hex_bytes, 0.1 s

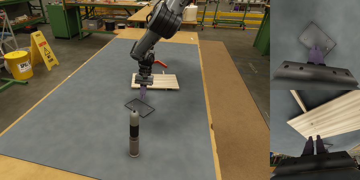R 71 533 1111, -17 85 -49, 96 3 -28, 14. L 46 567 816, -8 95 -29, -97 -1 25, 2. Base. Camera 626, 0 54 84, 100 -1 0

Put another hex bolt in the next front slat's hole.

7658207CE8407AF7D1D9F75582C7B77E56DA80CFFC800800800
